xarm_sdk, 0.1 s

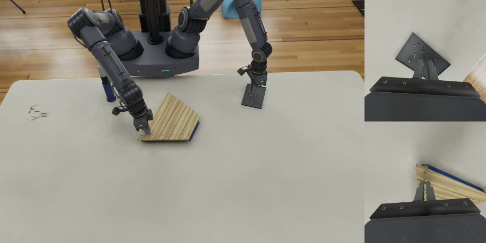R 560 -3 65, -1 14 -99, -100 -9 0, 6. L 315 483 42, -1 0 -100, -97 -26 1, 12. Base. Camera 1290 173 1011, -63 -2 -77, 1 100 -4
right.set_servo_cartesian([559.9, -3.4, 64.7, 179.9, 8.4, -84.8])
right.set_gripper_position(45)
left.set_servo_cartesian([315.4, 483.2, 41.7, 179.7, -0.1, -74.9])
left.set_gripper_position(94)
base.move(0.0, 0.0, 0.0)

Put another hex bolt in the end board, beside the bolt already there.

right.set_servo_cartesian([559.9, -2.1, 59.9, 180.0, 8.4, -84.8])
right.set_gripper_position(0)
left.set_servo_cartesian([315.4, 483.2, 41.8, 179.6, -0.1, -74.9])
base.move(0.0, -0.2, 0.0)
